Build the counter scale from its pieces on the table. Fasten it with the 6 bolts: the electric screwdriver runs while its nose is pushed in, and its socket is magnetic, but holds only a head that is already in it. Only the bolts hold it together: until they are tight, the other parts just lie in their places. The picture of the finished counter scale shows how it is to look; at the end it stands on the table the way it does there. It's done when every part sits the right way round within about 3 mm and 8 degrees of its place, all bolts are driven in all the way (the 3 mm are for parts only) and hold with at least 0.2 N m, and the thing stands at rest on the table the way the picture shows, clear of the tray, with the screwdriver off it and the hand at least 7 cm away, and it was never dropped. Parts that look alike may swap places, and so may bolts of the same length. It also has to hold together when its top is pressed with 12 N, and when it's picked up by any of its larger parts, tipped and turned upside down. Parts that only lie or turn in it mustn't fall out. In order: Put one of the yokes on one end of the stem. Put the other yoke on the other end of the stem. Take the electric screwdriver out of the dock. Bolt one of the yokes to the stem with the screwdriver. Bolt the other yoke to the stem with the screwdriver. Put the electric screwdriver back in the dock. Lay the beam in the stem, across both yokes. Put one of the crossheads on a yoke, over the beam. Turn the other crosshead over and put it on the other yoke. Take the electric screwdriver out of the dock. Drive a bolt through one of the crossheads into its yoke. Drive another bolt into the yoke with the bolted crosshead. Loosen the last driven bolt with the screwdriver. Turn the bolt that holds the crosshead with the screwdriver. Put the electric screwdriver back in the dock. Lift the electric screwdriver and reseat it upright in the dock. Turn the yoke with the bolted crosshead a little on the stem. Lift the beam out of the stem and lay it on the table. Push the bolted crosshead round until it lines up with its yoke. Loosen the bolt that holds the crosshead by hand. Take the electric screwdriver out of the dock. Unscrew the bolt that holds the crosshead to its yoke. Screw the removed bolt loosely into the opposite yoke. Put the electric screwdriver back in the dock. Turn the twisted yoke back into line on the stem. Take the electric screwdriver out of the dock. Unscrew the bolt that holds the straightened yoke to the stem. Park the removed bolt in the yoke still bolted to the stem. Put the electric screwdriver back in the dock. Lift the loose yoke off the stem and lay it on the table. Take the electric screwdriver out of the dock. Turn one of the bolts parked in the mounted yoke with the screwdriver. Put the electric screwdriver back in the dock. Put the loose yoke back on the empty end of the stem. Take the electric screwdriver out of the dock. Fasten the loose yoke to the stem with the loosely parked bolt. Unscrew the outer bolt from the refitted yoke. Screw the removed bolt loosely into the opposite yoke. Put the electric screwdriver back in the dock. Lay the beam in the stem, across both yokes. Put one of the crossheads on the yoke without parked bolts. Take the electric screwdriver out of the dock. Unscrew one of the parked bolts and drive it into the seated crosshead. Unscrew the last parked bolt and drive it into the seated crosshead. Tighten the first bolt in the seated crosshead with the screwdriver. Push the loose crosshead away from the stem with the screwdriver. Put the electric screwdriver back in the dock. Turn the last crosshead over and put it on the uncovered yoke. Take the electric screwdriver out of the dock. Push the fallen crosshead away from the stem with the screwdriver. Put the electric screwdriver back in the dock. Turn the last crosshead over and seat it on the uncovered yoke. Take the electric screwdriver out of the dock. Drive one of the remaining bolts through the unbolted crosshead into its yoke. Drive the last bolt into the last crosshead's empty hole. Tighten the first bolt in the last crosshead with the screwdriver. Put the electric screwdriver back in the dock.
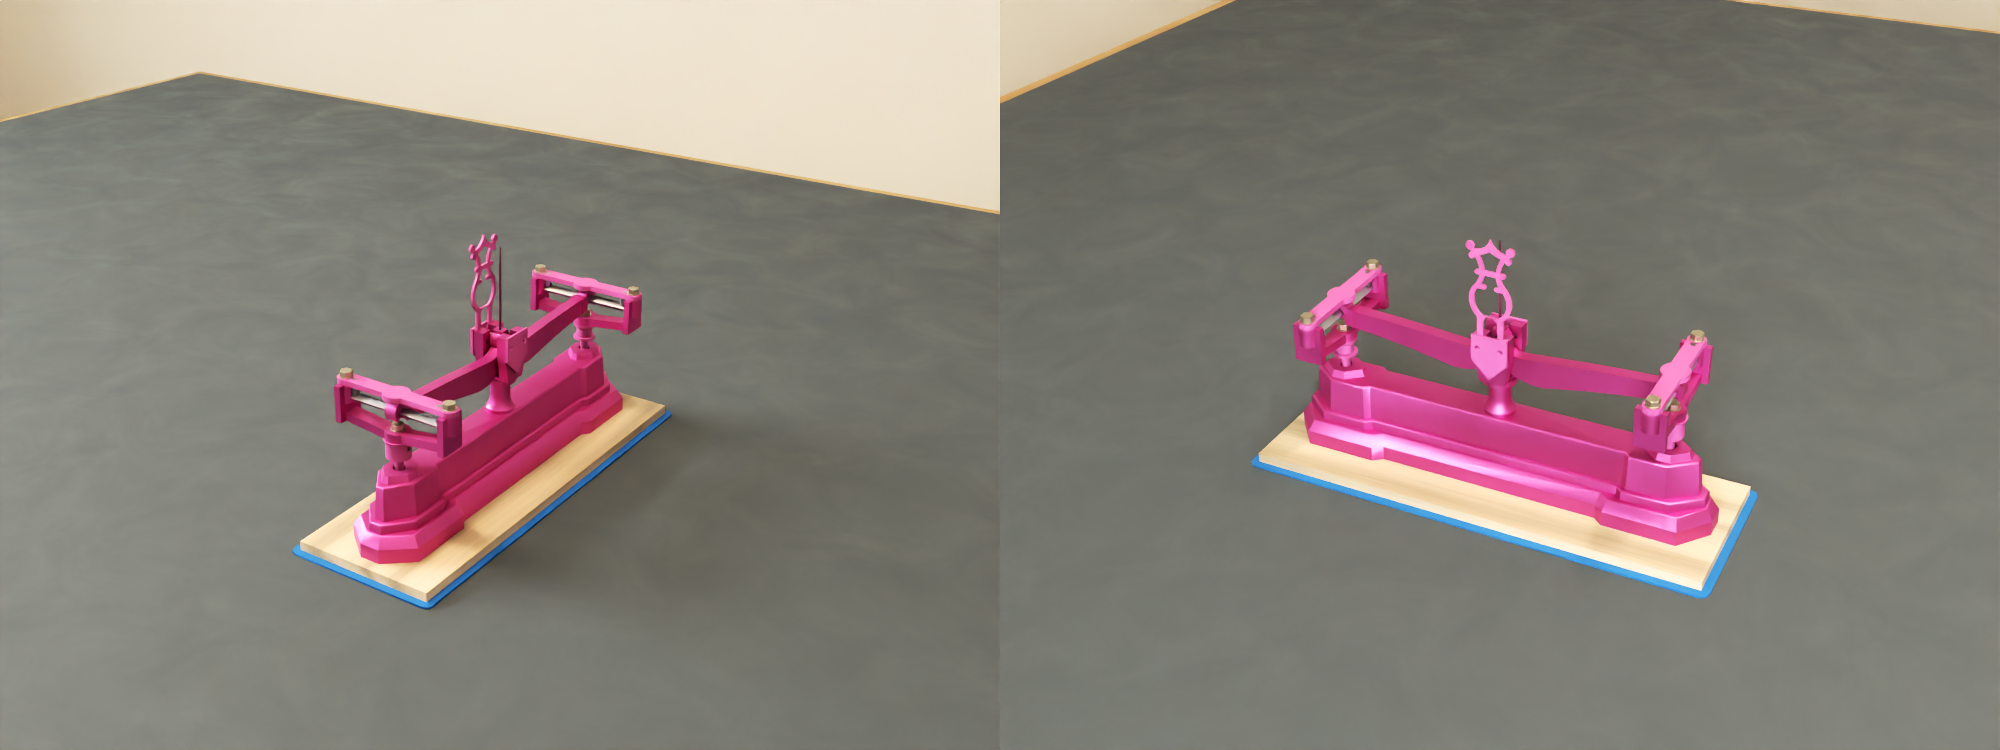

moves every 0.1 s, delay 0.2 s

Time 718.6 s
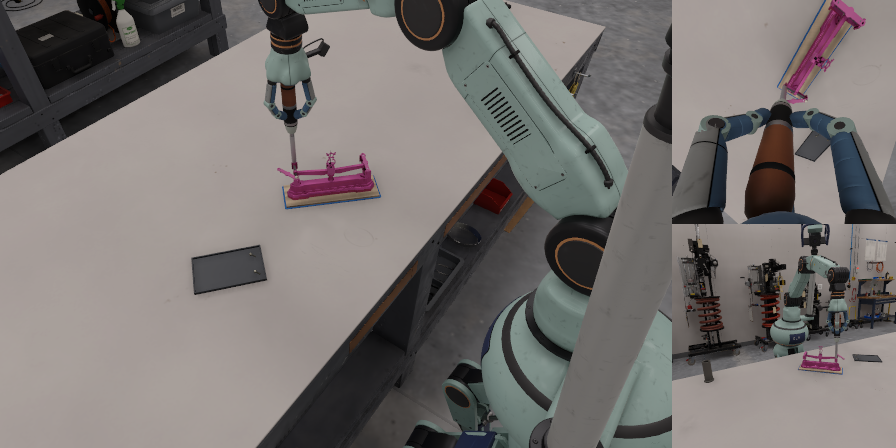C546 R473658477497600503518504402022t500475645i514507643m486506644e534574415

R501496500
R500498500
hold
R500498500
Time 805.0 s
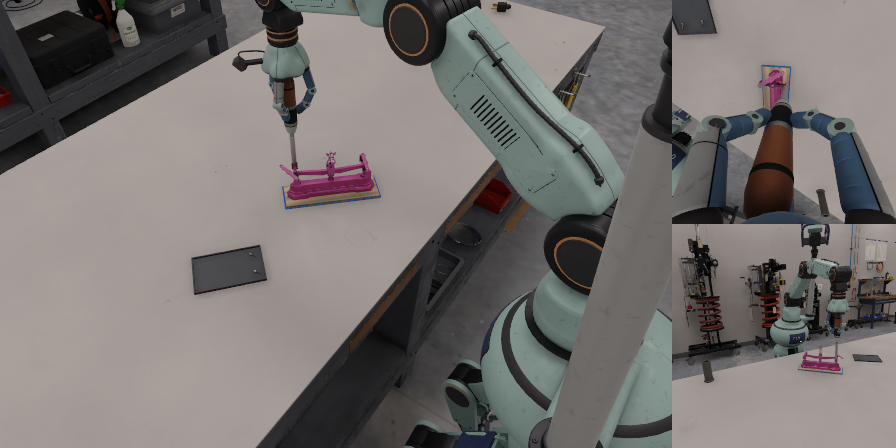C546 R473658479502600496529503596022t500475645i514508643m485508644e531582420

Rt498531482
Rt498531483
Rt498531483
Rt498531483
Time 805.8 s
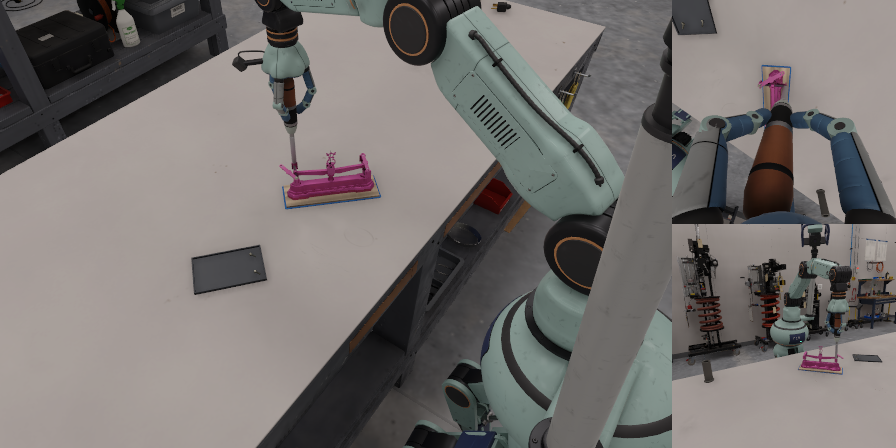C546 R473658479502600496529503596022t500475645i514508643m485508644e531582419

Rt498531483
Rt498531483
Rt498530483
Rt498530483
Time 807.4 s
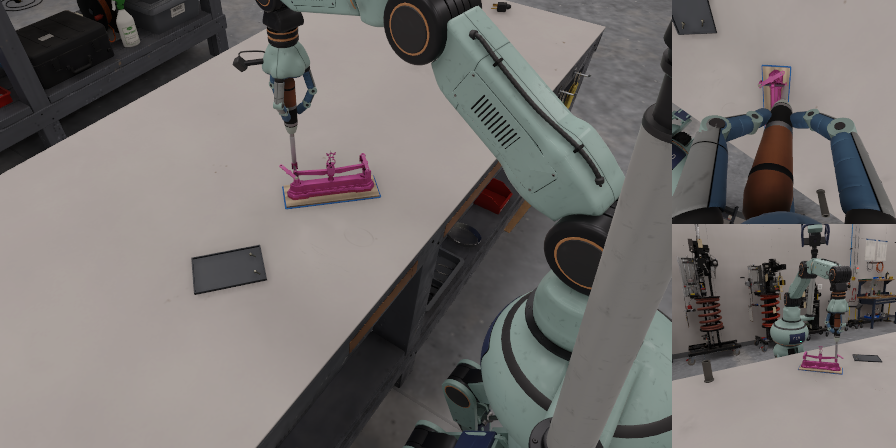C546 R473658479502600496529503596022t500475645i514508643m485508644e531581419

Rt498531483
Rt498530483
Rt498530483
Rt498531483
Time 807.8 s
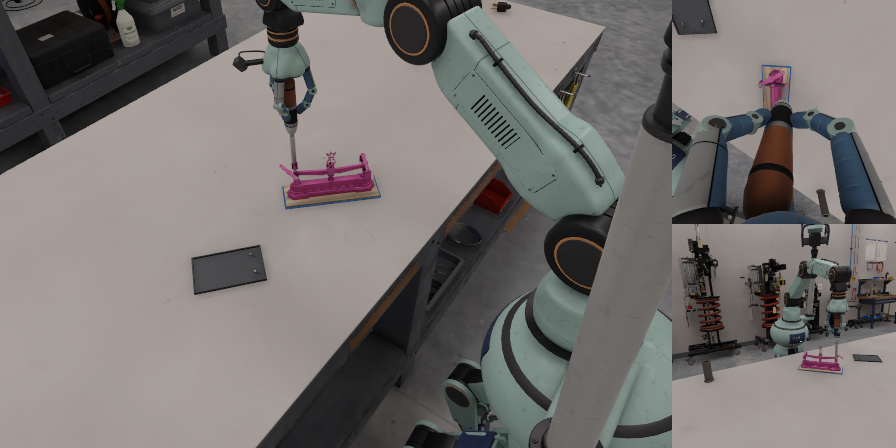C546 R473658479502600496529503596022t500475645i514508643m485508644e531581419

Rt498531482
Rt498531483
Rt498530483
Rt498530483
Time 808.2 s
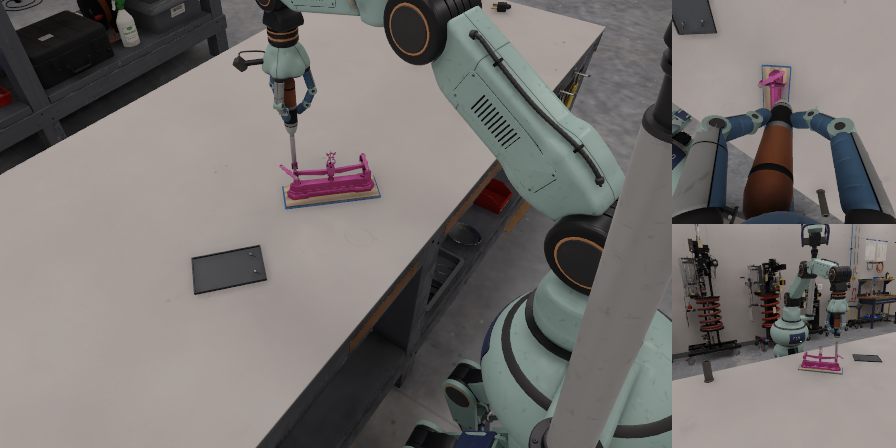C546 R473658479502600496529503596022t500475645i514508643m485508644e531581419

Rt498531483
Rt498531482
Rt498531483
Rt498530483
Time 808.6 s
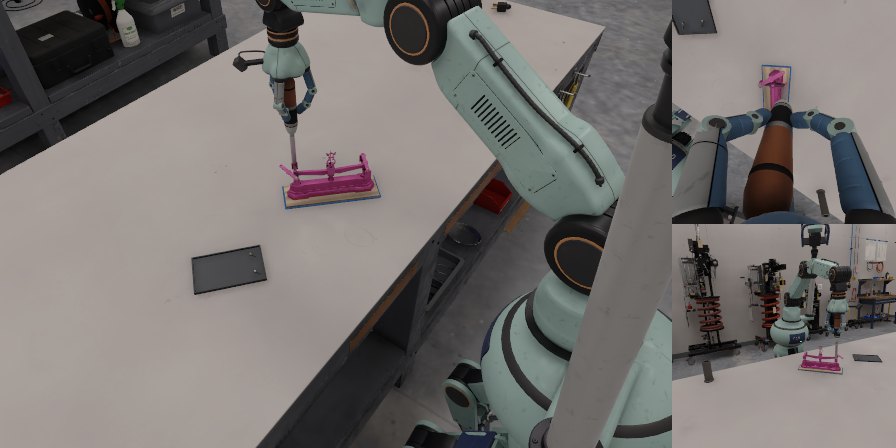C546 R473658479502600496529503596022t500475645i514508643m485508644e531581419

Rt498530483m530478474
Rt498531483
Rt498531482m530478473
Rt498531483
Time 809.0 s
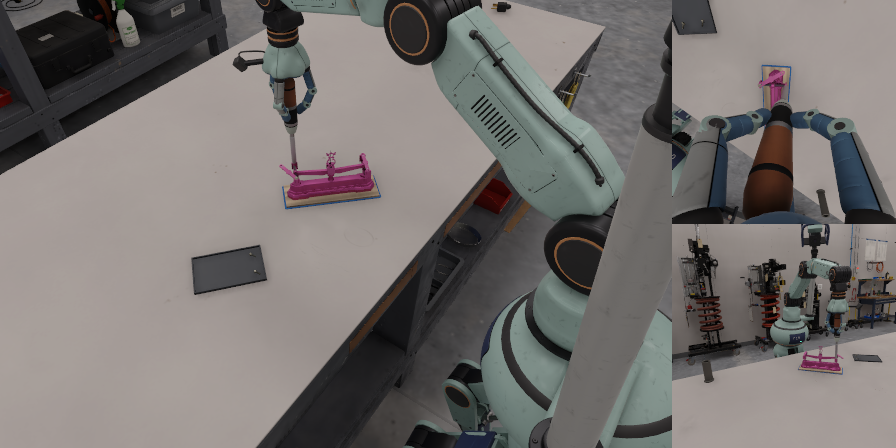C546 R473658479502600496529503596022t500475645i514508643m485508644e531581419

Rt498530483
R500499500500496500500t498530483m530478474
R500499501499477500500t498531483
R500500502499458501500t498531482m530478473
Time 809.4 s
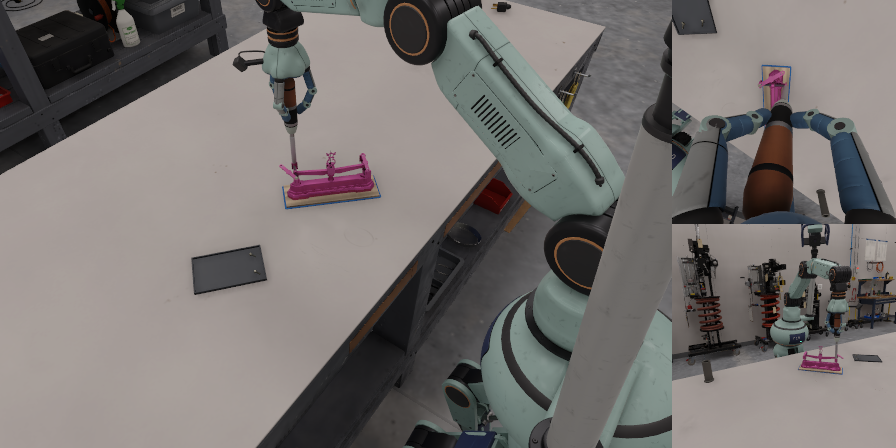C546 R473658479502600496528503596022t500475645i514508643m485508644e531581419

R501500502499449502500t498531483m530478474
R501500502499447502500t498530483
R500500503499446502500t498530483
R500500503499447501500t498531483
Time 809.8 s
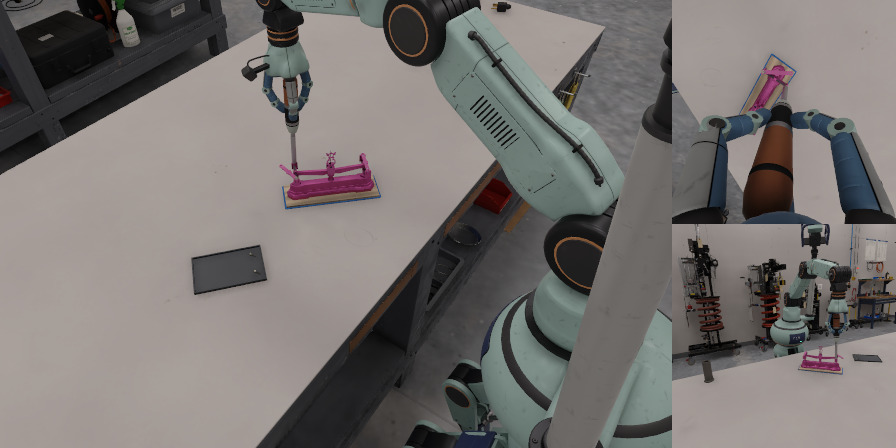C546 R473658480502600496456504590022t500475645i514508643m485507644e531582420

R499500502499447501500t498530483
R498499502499447502500t498530483
R498499501498447502500t498531483
R499500501499447502500t498531483
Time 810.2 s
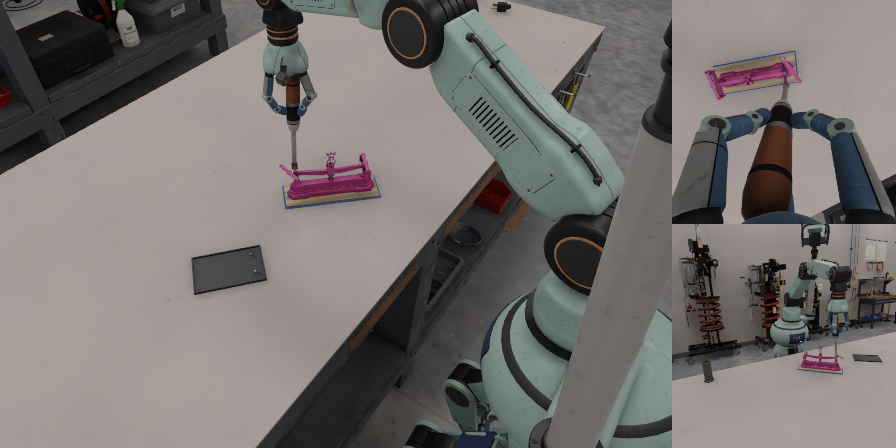C546 R472658481502600497405503530022t500475645i513508643m484507644e531584421

R498500501499446502500t498530483
R498499500499450501500t498530483i479484484m530479474
R499499500500469501500t498531483
R500500500500489500500t498531483
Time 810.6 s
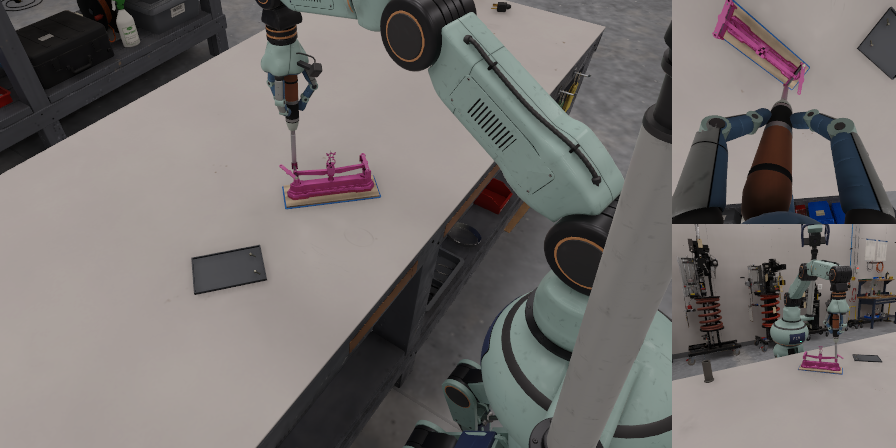C546 R472658481502600496412500453022t500475645i513508643m484507644e530585421

Rt498531483
Rt498531483
Rt498531483
Rt498531483
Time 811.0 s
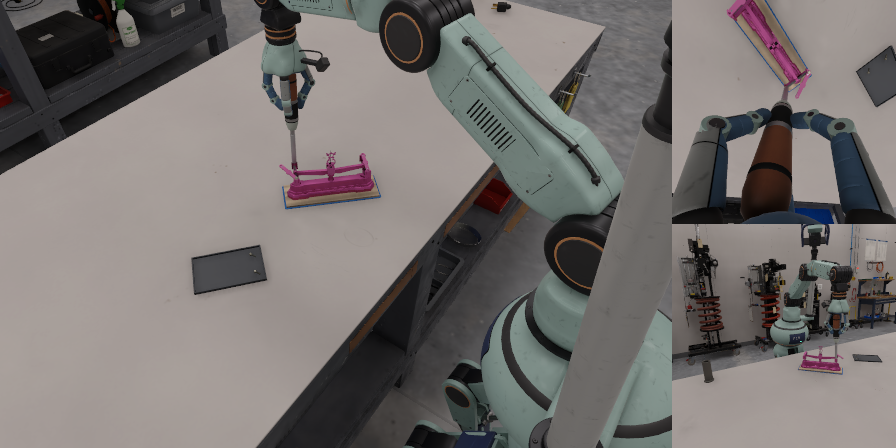C546 R472658482503600496417500445022t500475645i513508643m485507644e530585421

Rt498531482
Rt498531482
Rt498531483
Rt498531483
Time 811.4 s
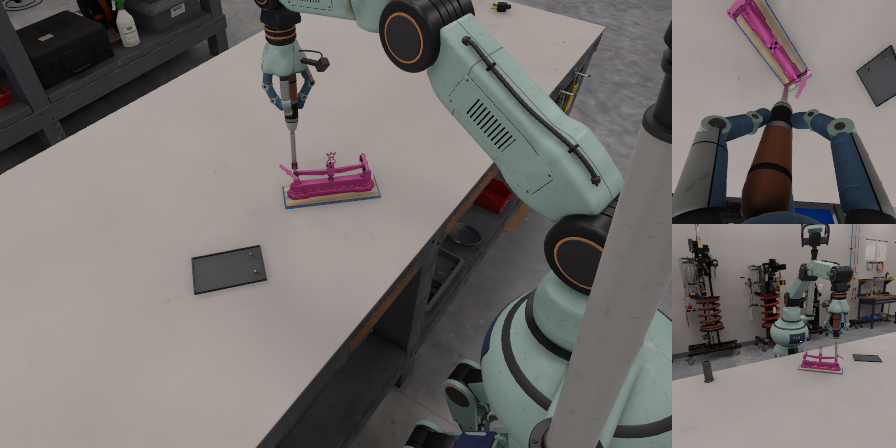C546 R472658481503600496417500445022t500475645i513508643m485507644e530585421

Rt498531483
Rt498531483
Rt498531482
Rt498531482
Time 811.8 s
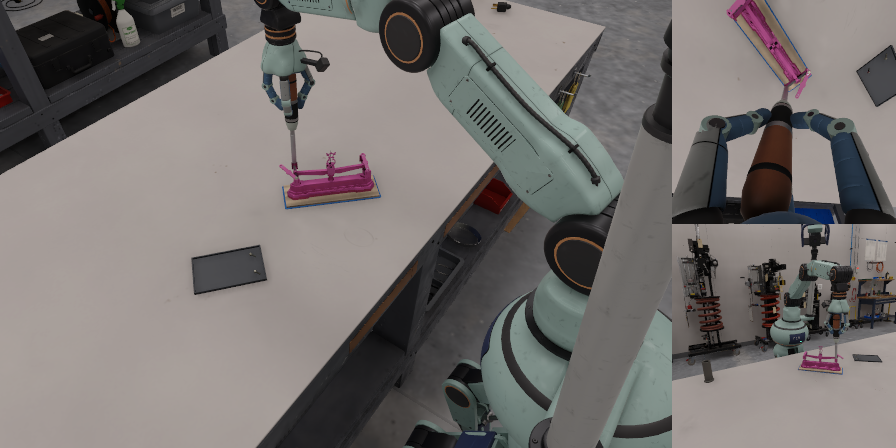C546 R472658481503600496417500445022t500475645i513508643m485507644e530585421

Rt498531483
Rt498531483i479483484
Rt498531483
Rt498530483
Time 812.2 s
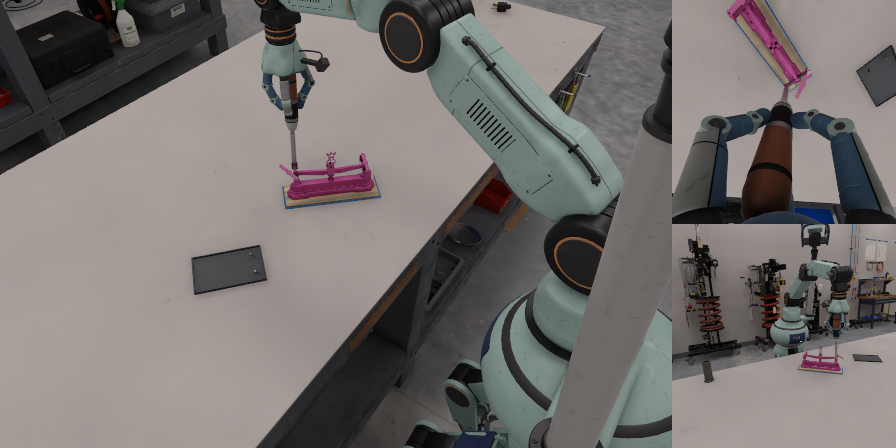C546 R472658481503600496417500445022t500475645i514508643m485507644e530585421

Rt498530483
Rt498531483m531479474
Rt498531483
Rt498531483
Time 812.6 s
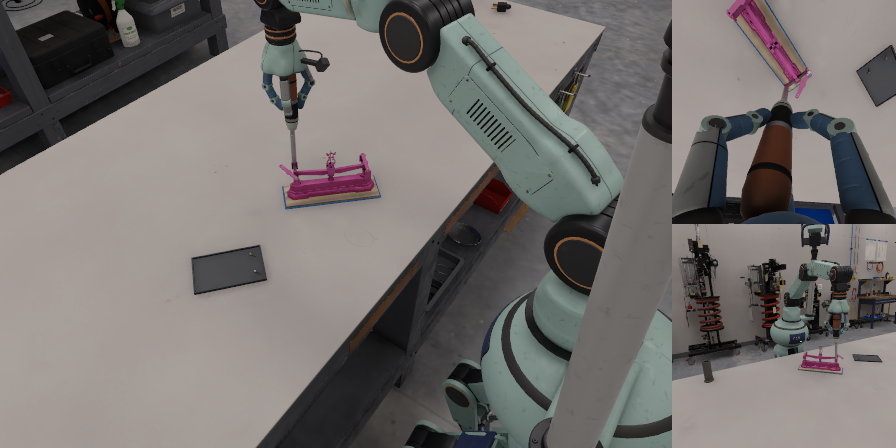C546 R472658481503600496417500445022t500475645i514508643m485507644e530585421

Rt498531483
Rt498531483
Rt498531483
Rt498531483
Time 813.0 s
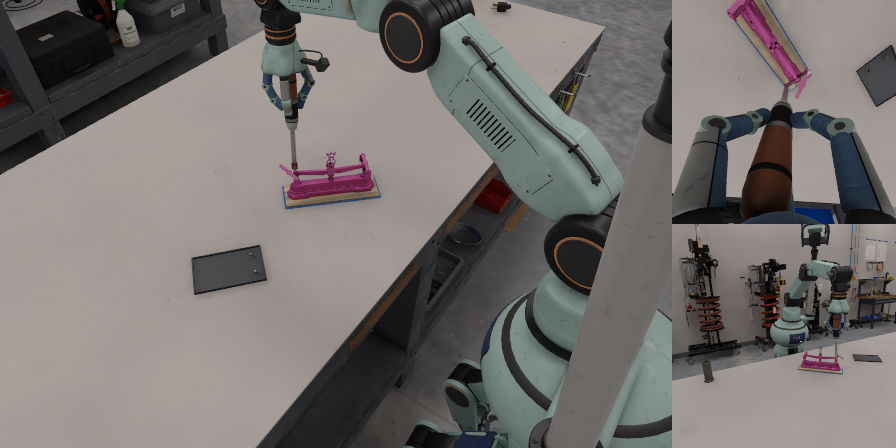C546 R472658481503600496417500445022t500475645i514508643m485507644e530585421

Rt498531483
Rt498531483
Rt498531483
Rt498531483
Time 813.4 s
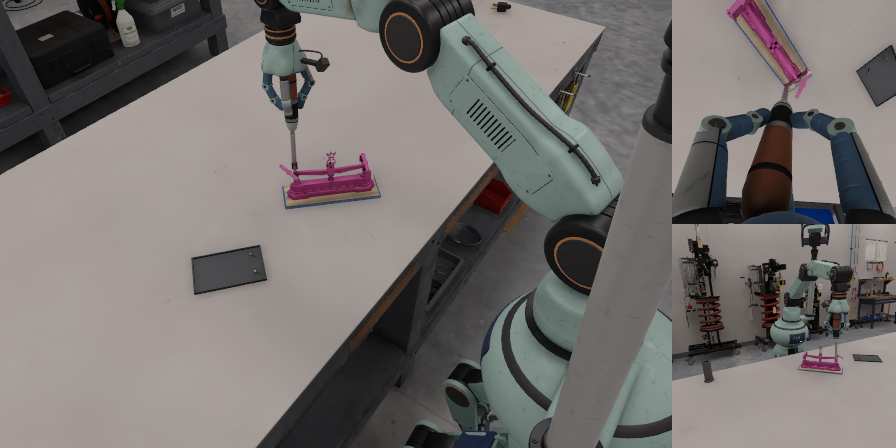C546 R472658481503600496417500445022t500475645i514508643m485507644e530585421

Rt498531483
Rt498531483
Rt498531483
Rt498531483
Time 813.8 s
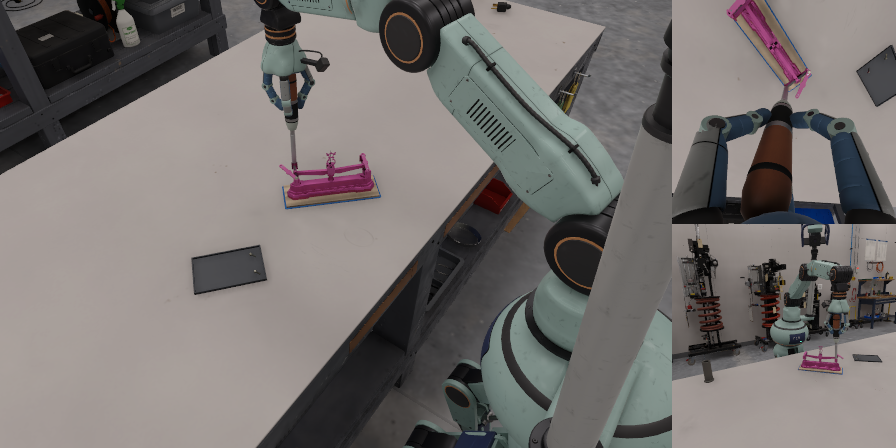C546 R472658481503600496417500445022t500475645i514508643m485507644e530585421

Rt498531483
Rt498531483
Rt498531483
Rt498531483
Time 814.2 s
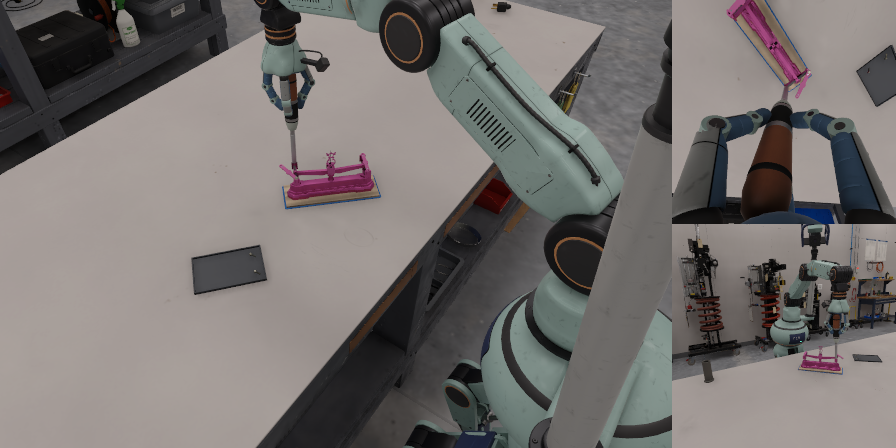C546 R472658481503600496417500445022t500475645i514508643m485507644e530585421

Rt498531483
Rt498531483
Rt498531483
Rt498531483i479484484
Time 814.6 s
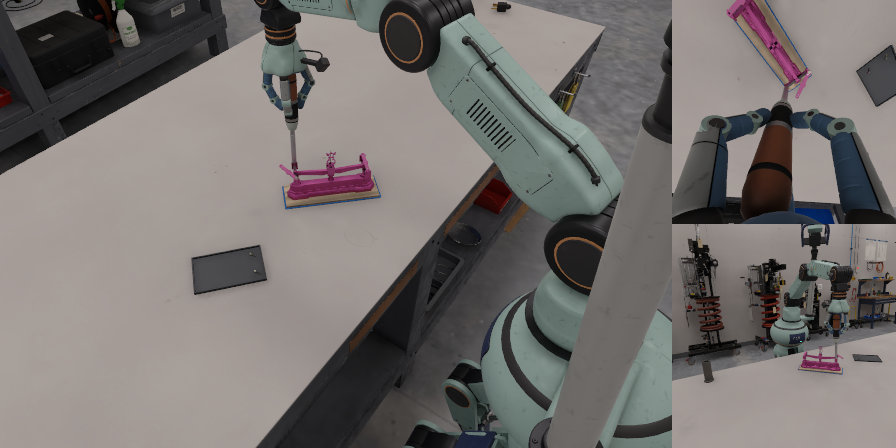C546 R472658481503600496417500445022t500475645i514508643m485508644e530585421

Rt498531483
Rt498531483
Rt498531483
Rt498531483
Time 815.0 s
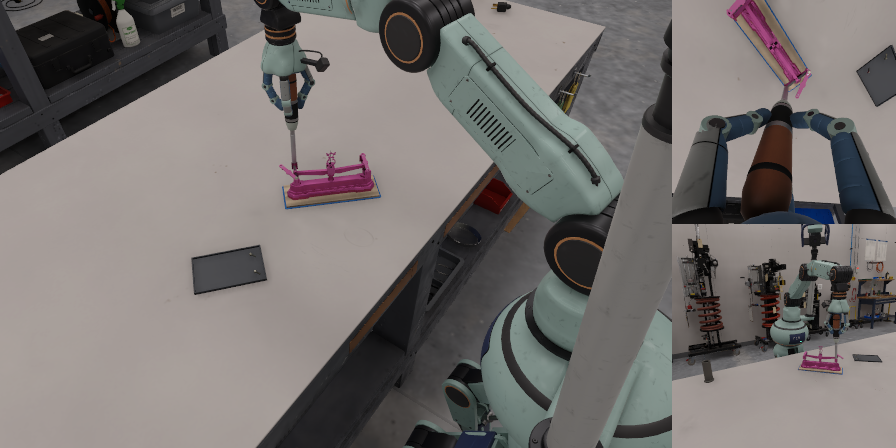C546 R472658481503600496417500445022t500475645i514508643m485508644e530585421

Rt498531483
Rt498531482
Rt498531482m530478473
Rt498531483
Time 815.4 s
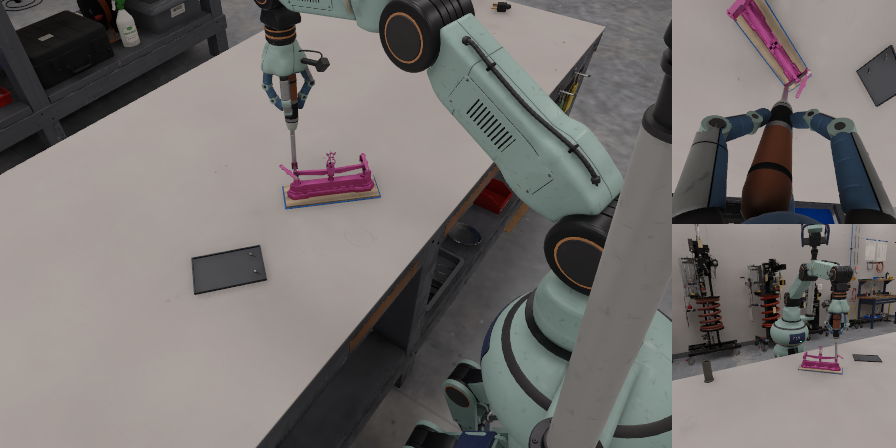C546 R472658481503600496417500445022t500475645i514508643m485508644e530585421

Rt498531483m530478474
Rt498530483
Rt498531483
Rt498531482
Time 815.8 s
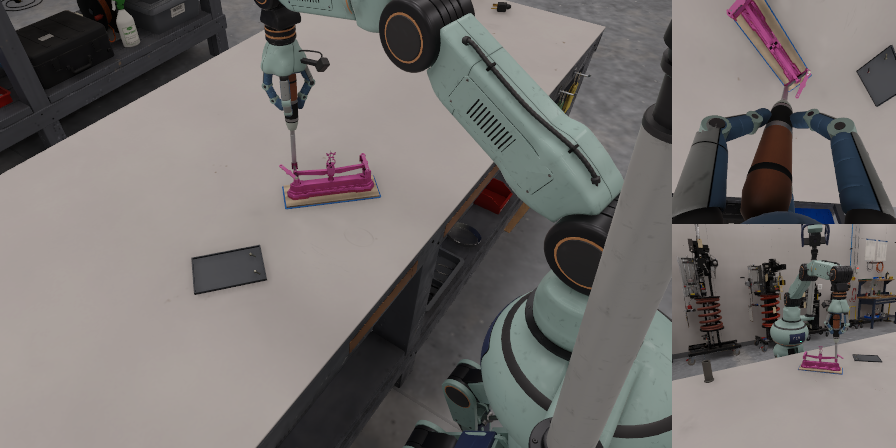C546 R472658481503600496417500445022t500475645i514508643m485507644e530585421

Rt498531482
Rt498531483
Rt498531483
Rt498531483
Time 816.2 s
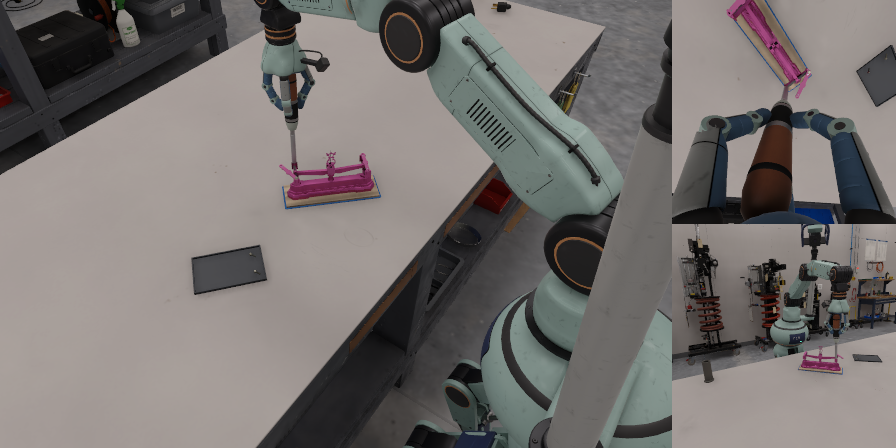C546 R472658481503600496417500445022t500475645i514508643m485507644e530585421

Rt498531483
Rt498531482
Rt498531482
Rt498531483
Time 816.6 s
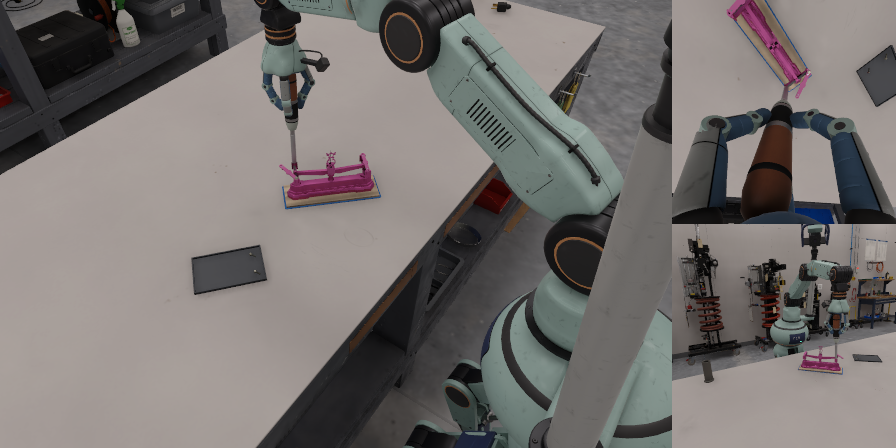C546 R472658481503600496417500445022t500475645i514508643m485507644e530585421

Rt498531483
Rt498531483
Rt498531482
Rt498531482
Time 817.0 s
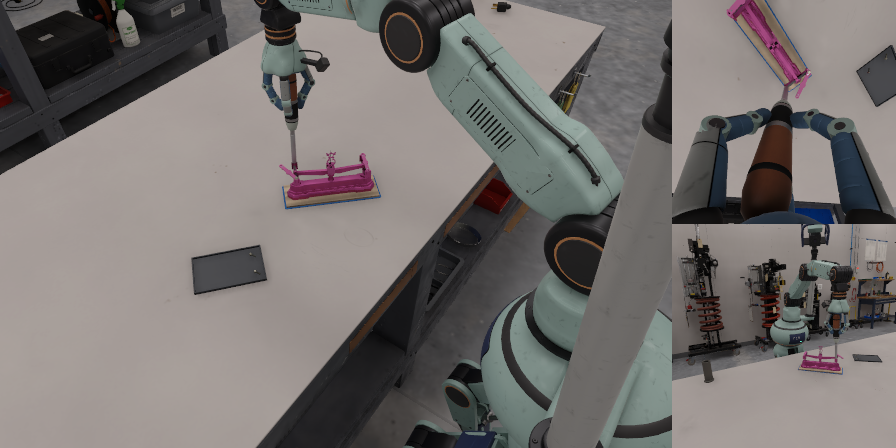C546 R472658481503600496417500445022t500475645i514508643m485507644e530585421

Rt498531482
Rt498531483
Rt498531483
Rt498531483
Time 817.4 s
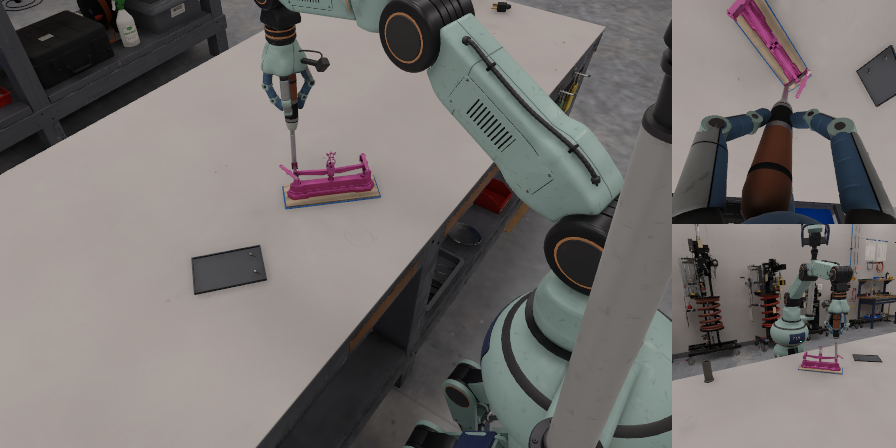C546 R472658481503600496417500445022t500475645i514508643m485507644e530585421

Rt498531482
Rt498531482
Rt498531483
Rt498531483
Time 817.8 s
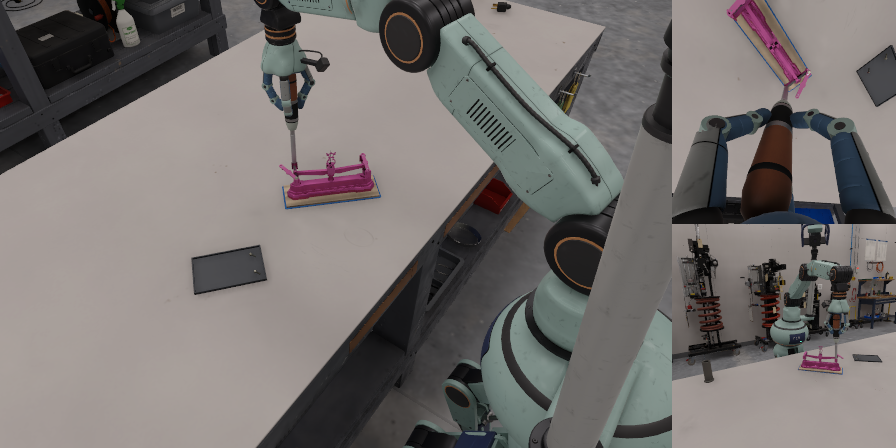C546 R472658481503600496417500445022t500475645i514508643m485508644e530585421

Rt498531483
Rt498531483
Rt498531483
Rt498531483
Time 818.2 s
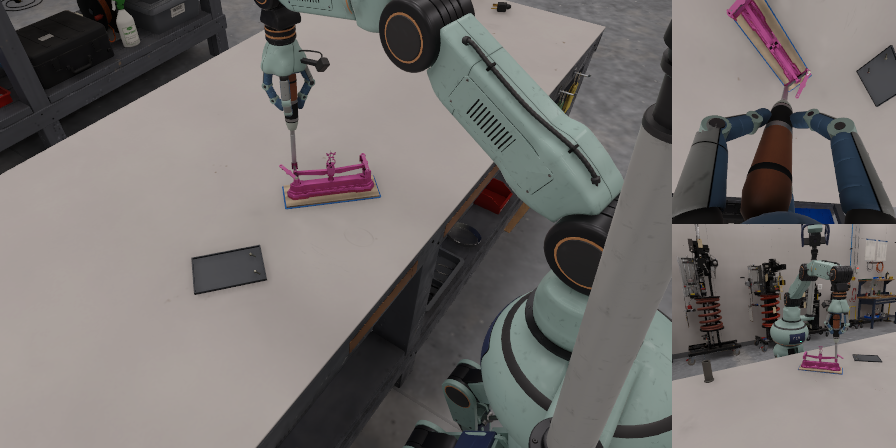C546 R472658481503600496417500445022t500475645i514508643m485507644e530585421

Rt498531483
Rt498531483
Rt498531483
Rt498531483
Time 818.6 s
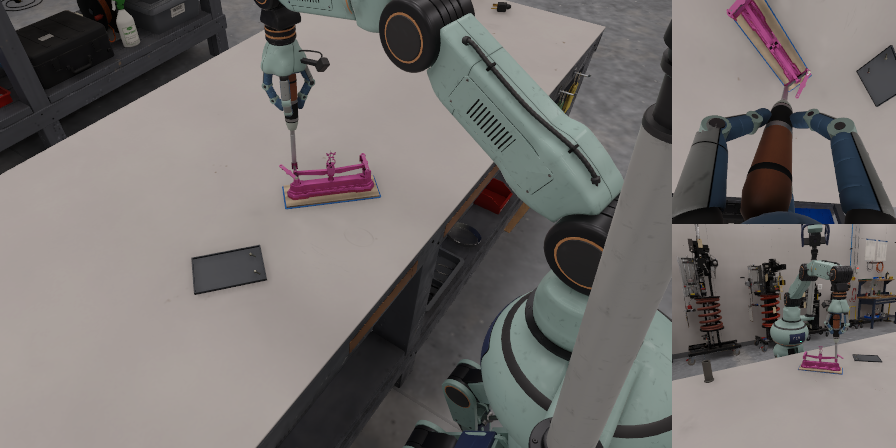C546 R472658481503600496417500445022t500475645i514508643m485507644e530585421

Rt498531483
Rt498531483
Rt498531483
Rt498531483
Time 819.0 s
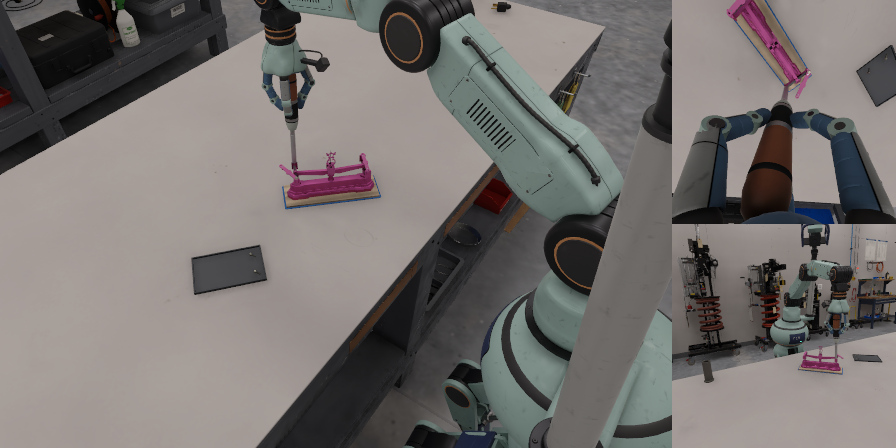C546 R472658481503600496417500445022t500475645i514508643m485507644e530585421

Rt498531483
Rt498531483
Rt498531483
Rt498531483
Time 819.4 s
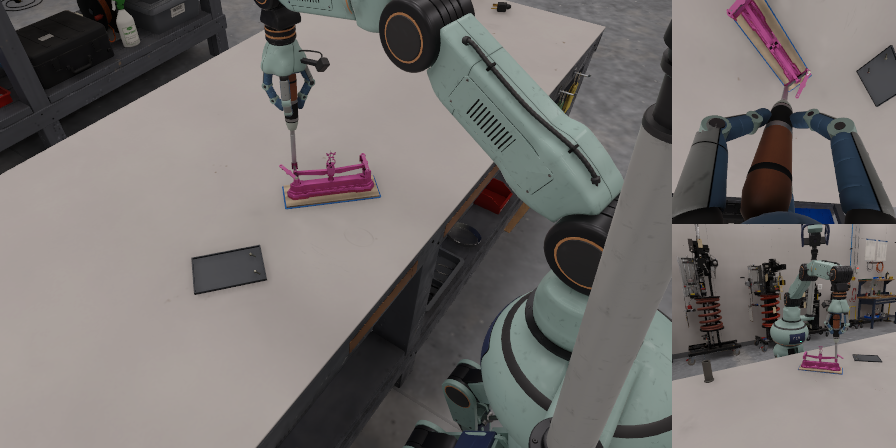C546 R472658481503600496417500445022t500475645i514508643m485507644e530585421

Rt498531483
Rt498531483
Rt498531483
Rt498531483
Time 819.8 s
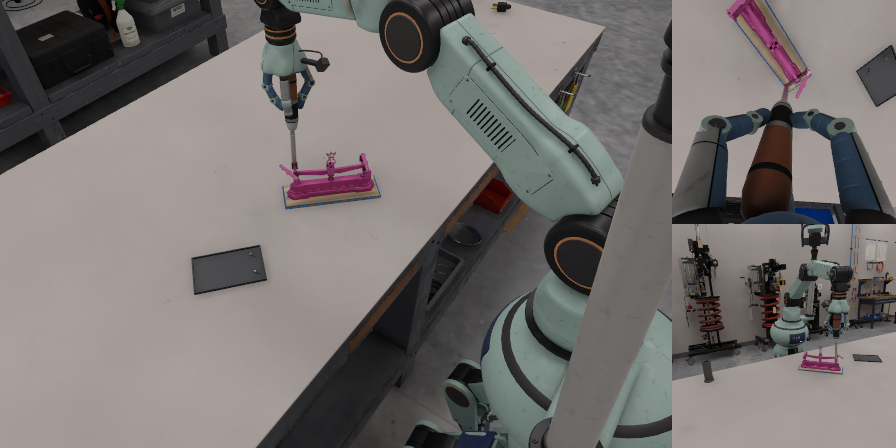C546 R472658481503600496417500445022t500475645i514508643m485507644e530585421

Rt498531483i479485485
Rt498531483m529477474
Rt498531482
Rt498531482
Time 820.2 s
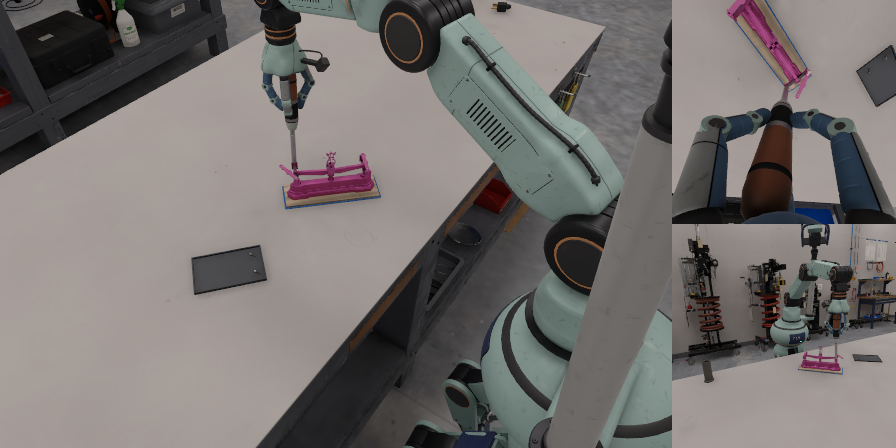C546 R472658481503600496417500445022t500475645i514508643m485507644e530585421

Rt498531482
Rt498531483
Rt498531483
Rt498531482
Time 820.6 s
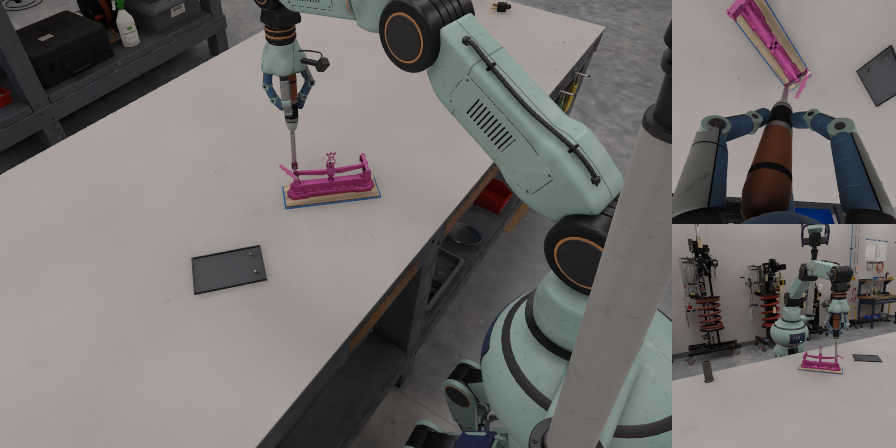C546 R472658481503600496417500445022t500475645i514508643m485507644e530585421

Rt498531482
Rt498531482
Rt498531483
Rt498531483
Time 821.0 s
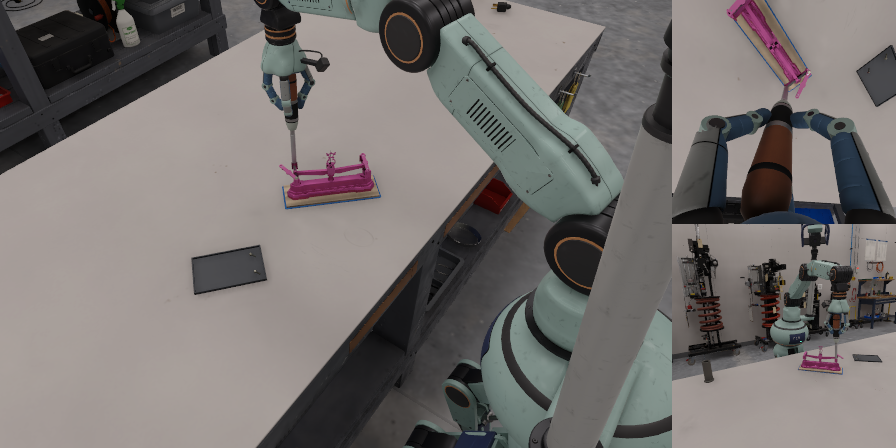C546 R472658481503600496417500445022t500475645i514508643m485507644e530585421

Rt498531482
Rt498531482
Rt498531482
Rt498531483
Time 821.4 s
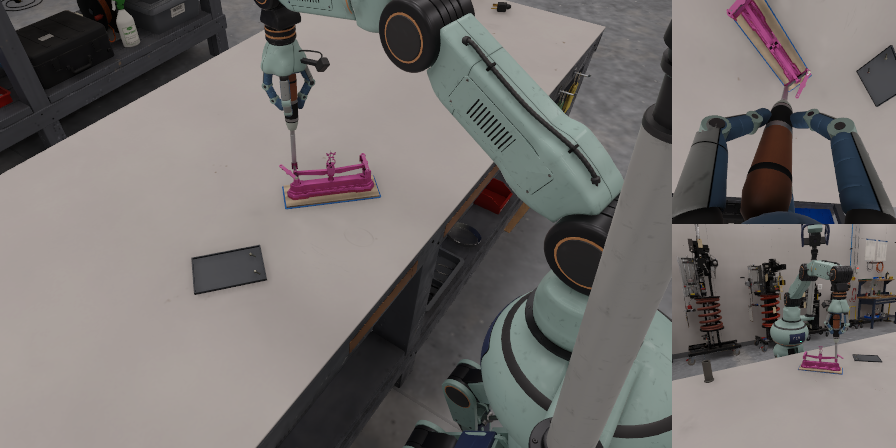C546 R472658481503600496417500445022t500475645i514508643m485507644e530585421

Rt498531483
Rt498531482
Rt498531482
Rt498531482
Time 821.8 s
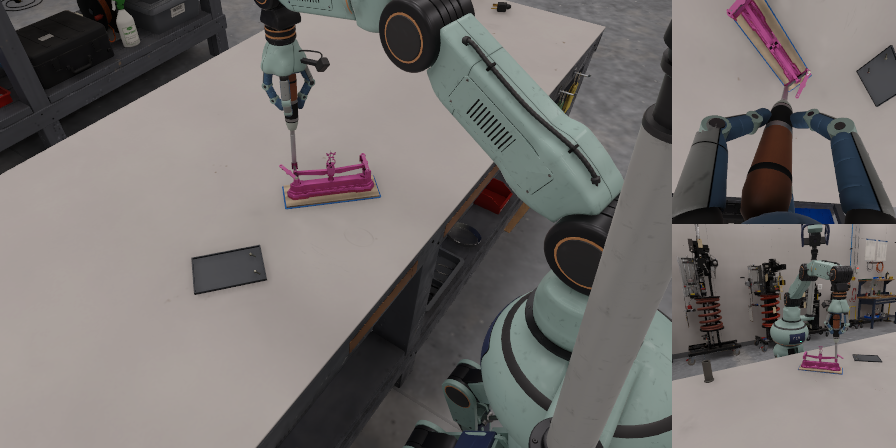C546 R472658481503600496417500445022t500475645i514508643m485507644e530585421

Rt498531483
Rt498531483
Rt498531482
Rt498531482
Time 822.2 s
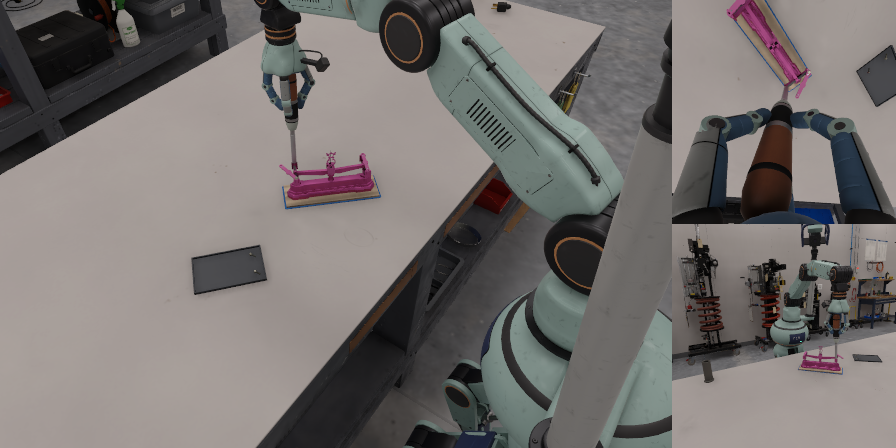C546 R472658481503600496417500445022t500475645i514508643m485507644e530585421

Rt498531482
Rt498531483
R500499500t498531483
R500498500t498531483
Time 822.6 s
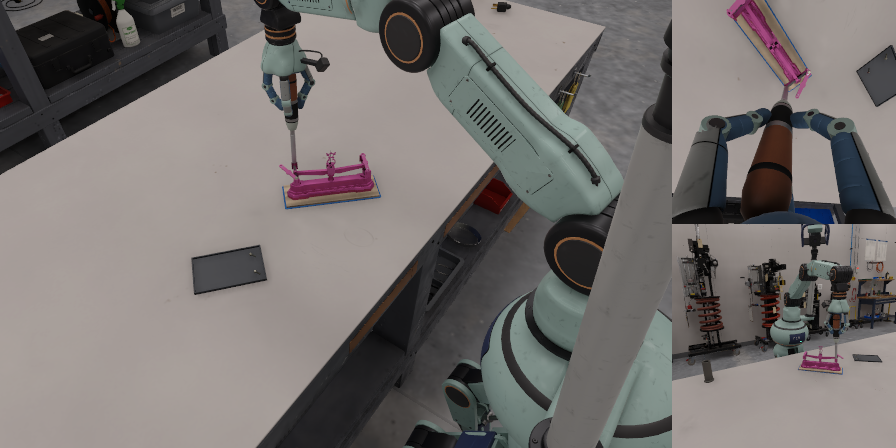C546 R472658481503600496417500445022t500475645i514508643m485507644e530585421

R500497500t498531482
R500493500t498531482
R501488501t498532481
R506484502501501500500t498531482
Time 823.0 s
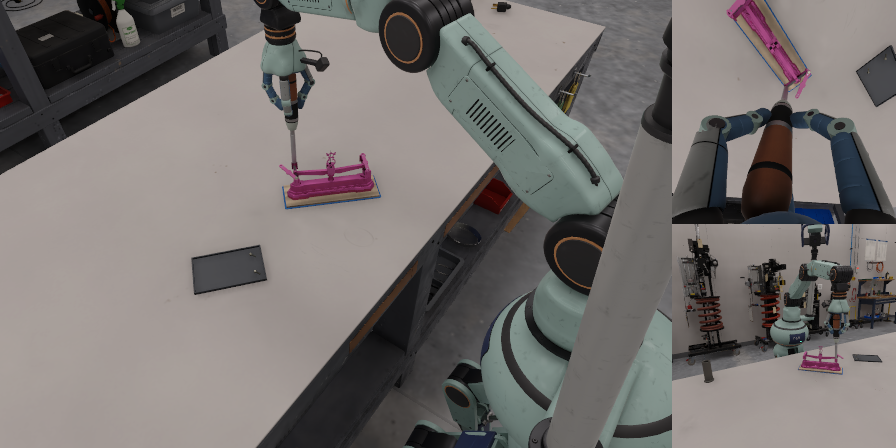C546 R471657482503600496417500445022t500475645i514508643m485507644e530585421

R513482504500503500500t498531482
R522479507500504500500t498531482i479484484
R531479511500505499500t498531482
R539481514500507499500t498531482
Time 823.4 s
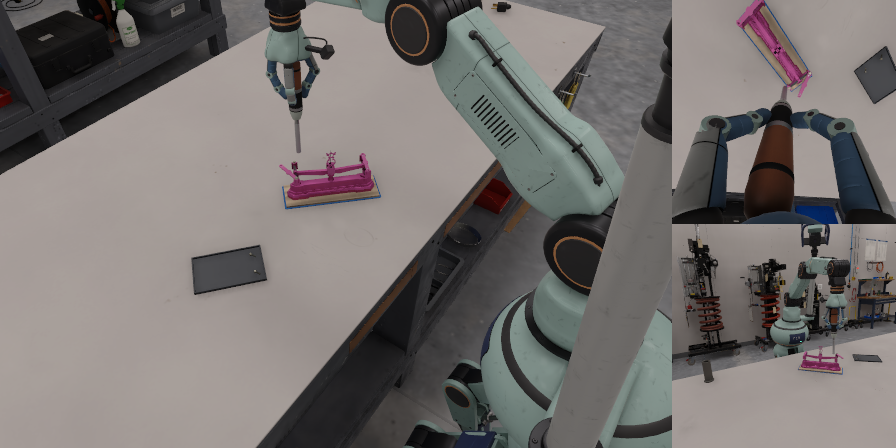C546 R475650483502600496415500447022t500475645i514508643m485507644e532582421

R545482517500508499500t498531482
R547484519500508498500t498531482
R548486519501509498500t498531482
R548486518501509499500t498531482
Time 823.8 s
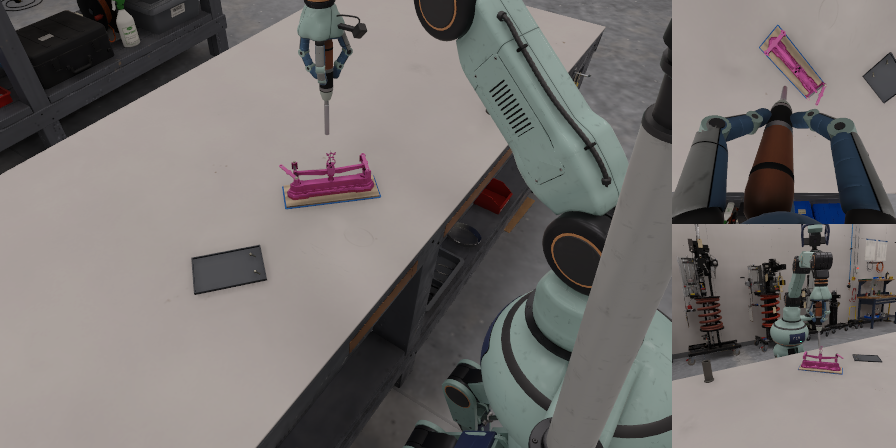C546 R496642491503600496409501458022t500475645i514508643m485507644e543573422

R547485516501509499500t498531482
R547486516501509498500t498531482
R547488515501509498500t498531482
R547489515501509499500t498531482
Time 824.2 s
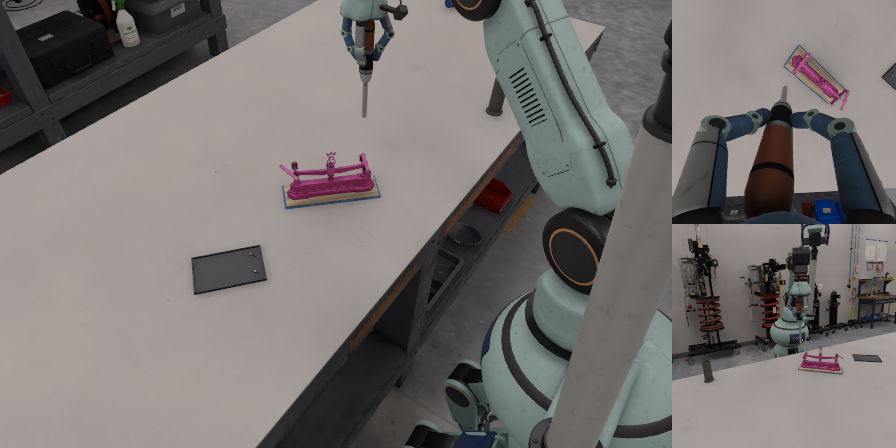C546 R517636499504600497404503471022t500475645i514508643m485507644e553567423

R548490516502510499500t498531482
R548490515502510499500t498531482
R548490515502509499500t498531482
R548491515502509499500t498531482
